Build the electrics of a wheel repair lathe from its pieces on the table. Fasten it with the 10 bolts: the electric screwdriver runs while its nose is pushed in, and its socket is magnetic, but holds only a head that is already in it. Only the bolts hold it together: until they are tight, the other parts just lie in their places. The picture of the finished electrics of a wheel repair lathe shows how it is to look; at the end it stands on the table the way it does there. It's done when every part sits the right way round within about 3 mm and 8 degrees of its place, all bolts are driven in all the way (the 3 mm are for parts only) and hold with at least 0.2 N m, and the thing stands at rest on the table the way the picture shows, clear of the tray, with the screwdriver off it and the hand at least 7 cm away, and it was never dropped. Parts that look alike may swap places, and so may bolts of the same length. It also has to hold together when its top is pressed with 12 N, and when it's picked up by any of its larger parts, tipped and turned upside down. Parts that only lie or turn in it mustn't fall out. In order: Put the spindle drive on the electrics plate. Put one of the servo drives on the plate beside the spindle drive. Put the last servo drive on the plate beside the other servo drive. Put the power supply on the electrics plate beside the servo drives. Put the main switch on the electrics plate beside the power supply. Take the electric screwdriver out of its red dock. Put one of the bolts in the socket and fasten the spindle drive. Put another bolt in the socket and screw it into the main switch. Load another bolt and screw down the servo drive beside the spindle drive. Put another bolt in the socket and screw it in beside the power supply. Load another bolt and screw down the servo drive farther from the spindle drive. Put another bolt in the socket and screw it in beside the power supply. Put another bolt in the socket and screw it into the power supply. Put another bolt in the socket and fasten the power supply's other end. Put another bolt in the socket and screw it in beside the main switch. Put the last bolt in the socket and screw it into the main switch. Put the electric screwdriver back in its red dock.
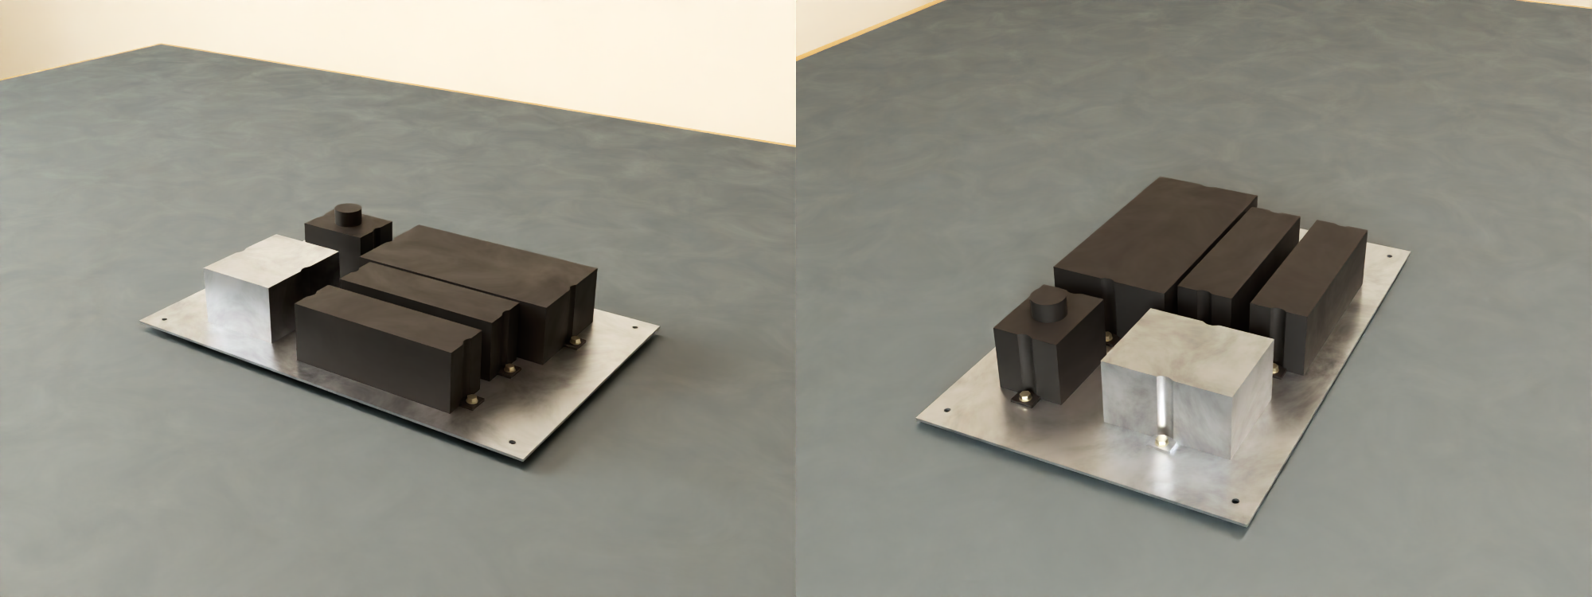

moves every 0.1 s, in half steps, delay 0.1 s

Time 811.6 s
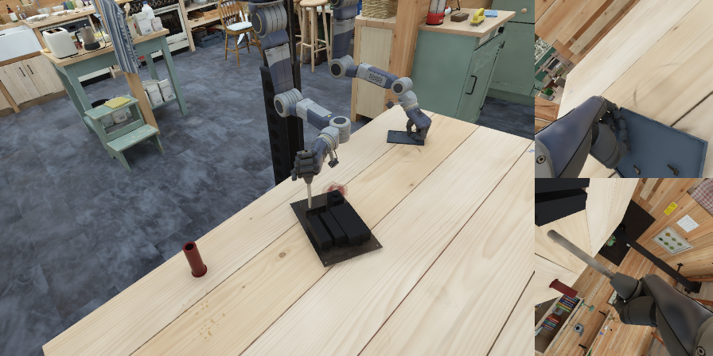C538 R499641435402507480520498402000t536563603i520535571m505534570r491531564l478531561e505638539 L637700544501600499444501583000t517462606i519449607m507456568r490459560l478460555e572641623

Rm501509487 L499506504
Lr500500501
Lm500500501
Rm500509487r500511490
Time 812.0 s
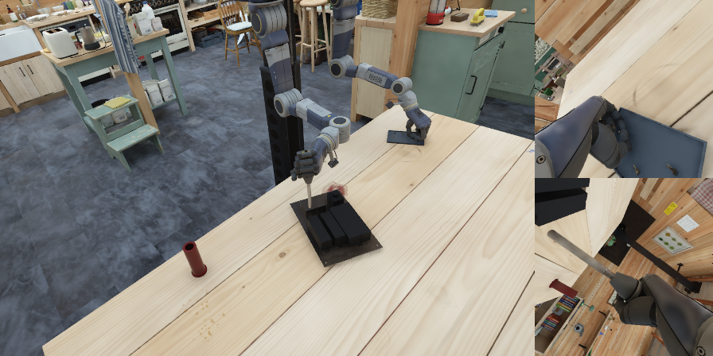C538 R499641435402507480520498402000t536563603i520535571m506534570r491531564l478531561e505638539 L637700544501600499444501583000t518462605i519449607m507456569r490459562l478461556e572641623

Lt500498499i500502499
Lt499500500i500500501m500500499
Rl502510490 Lt500502500i500498500
Lt500503500i499497500
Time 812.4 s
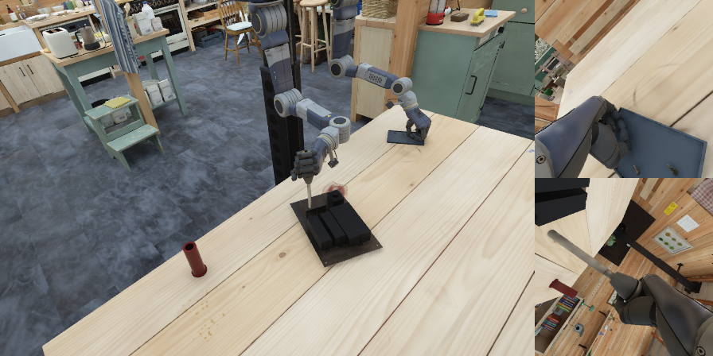C538 R499641435402507480520498402000t536563603i520535571m506534570r491531565l478531561e505638539 L637700543501600499444501583000t518462605i519449607m507456570r490459562l478461556e572641623

Lt500504501i499495500
Rr499511489 Lt500505501i499491502m500500502r500500501l500500501
Rm499509487 Lt500506501i499490502r500500502l500500502
Lt500506502i499491503m500501503
